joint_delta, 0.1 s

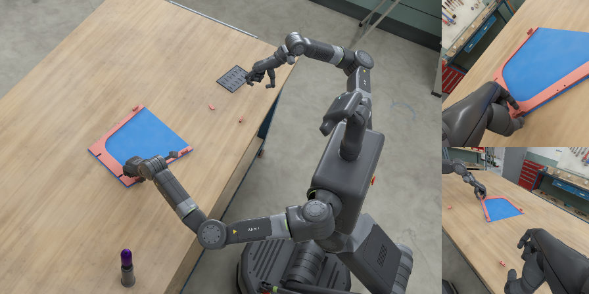R joints 75 78 -47 114 100 -69 21, 455 -282 193, -13 33 -94, 94 35 -1, 29, tips 16 16 107, 16 78 108, 6 44 74, -10 40 66, -21 39 60. L joints 76 31 -57 63 59 -61 1, 704 220 23, 2 4 -100, -92 39 0, 9, tips 15 -29 125, 16 -63 125, 6 -43 74, -10 -40 66, -21 -39 60. Torso joints 182. Base. Camera 157 1080 1631, 17 -57 -80, -89 -43 12

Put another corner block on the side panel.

R494503500505499510480501t499500501i500500500m500500500r500500500l500500500 L506501502502502493500499t500500500i500499500m500500500r500501499l500500500 B500500500
